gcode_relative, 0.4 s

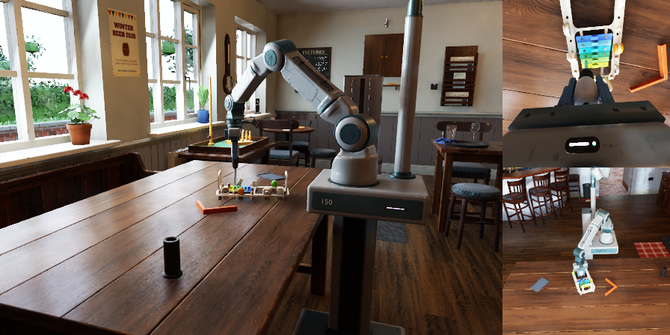R -197 -524 175, 1 0 -100, 95 30 1, 34. Base. Camera 1313 100 444, -92 -33 -19, -34 94 0

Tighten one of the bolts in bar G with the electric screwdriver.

G91 G1 X-0.2 Y1.3 Z-4.2 A0.0 B0.0 C0.0 S0.2
